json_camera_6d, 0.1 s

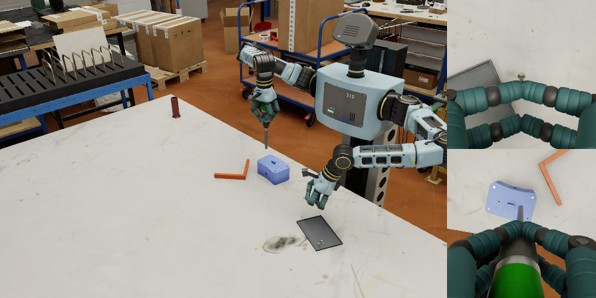R 161 -118 1492, 8 85 52, -75 -29 59, 0, tips 20 -5 125, 19 5 126, -19 11 128, -19 -15 130. L 304 189 1360, -35 74 58, 15 -57 81, 0, tips 19 5 108, 19 -5 108, -19 -5 109, -19 5 108. Base. Camera 929, -6 -86 -51
{"right": {"position": [0.161, -0.118, 1.492], "rotation": [-0.654, 0.439, -0.617, -0.752, -0.287, 0.593], "gripper": 0.000, "thumb": [0.020, -0.005, 0.125], "index": [0.019, 0.005, 0.126], "middle": [-0.019, 0.011, 0.128], "ring": [-0.019, -0.015, 0.130]}, "left": {"position": [0.304, 0.189, 1.360], "rotation": [-0.925, -0.370, -0.089, 0.148, -0.565, 0.812], "gripper": 0.000, "thumb": [0.019, 0.005, 0.108], "index": [0.019, -0.005, 0.108], "middle": [-0.019, -0.005, 0.109], "ring": [-0.019, 0.005, 0.108]}, "base": [0.000, 0.000, 0.000]}

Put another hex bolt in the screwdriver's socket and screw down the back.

{"right": {"position": [0.161, -0.119, 1.492], "rotation": [-0.654, 0.438, -0.617, -0.752, -0.288, 0.593], "gripper": 0.000, "thumb": [0.018, 0.010, 0.117], "index": [0.019, -0.022, 0.107], "middle": [-0.019, -0.023, 0.104], "ring": [-0.019, 0.022, 0.104]}, "left": {"position": [0.297, 0.171, 1.377], "rotation": [-0.851, -0.517, -0.089, 0.267, -0.572, 0.776], "gripper": 0.000, "thumb": [0.019, 0.000, 0.104], "index": [0.019, 0.003, 0.102], "middle": [-0.019, 0.004, 0.102], "ring": [-0.019, -0.003, 0.102]}, "base": [0.000, 0.000, 0.000]}
